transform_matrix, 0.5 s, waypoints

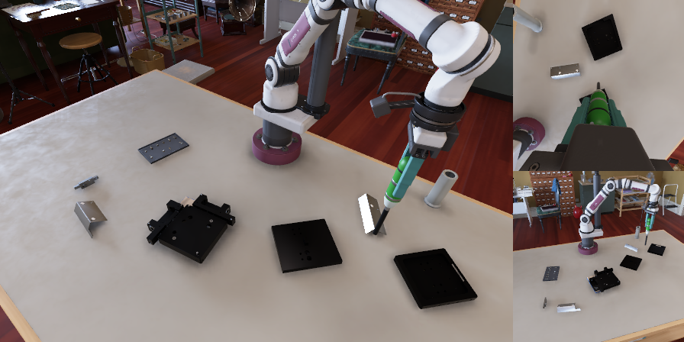R 222 410 263, 1 0 -100, 95 31 1, 31. Camera 693 424 652, -59 -43 -68, -60 80 1
matrix: -0.312 0.950 0.011 0.222 0.950 0.312 -0.003 0.410 -0.007 0.009 -1.000 0.263; gripper: 0.031

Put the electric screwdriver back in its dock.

matrix: -0.768 0.640 0.000 0.041 0.640 0.768 0.008 0.491 0.005 0.007 -1.000 0.288; gripper: 0.000
